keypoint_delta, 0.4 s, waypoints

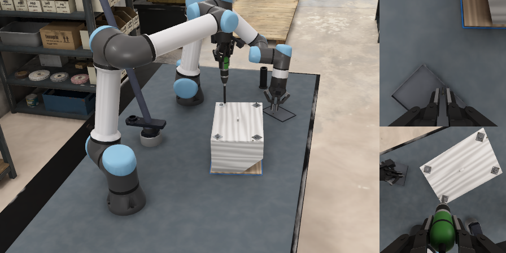R 102 776 1748, 0 100 0, -60 0 -80, 35. L 352 1089 1903, -14 97 -18, -98 -11 17, 11. Camera 1143, -3 53 85, 100 6 0

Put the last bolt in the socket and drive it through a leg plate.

R500504500495500492507500507 L500500500
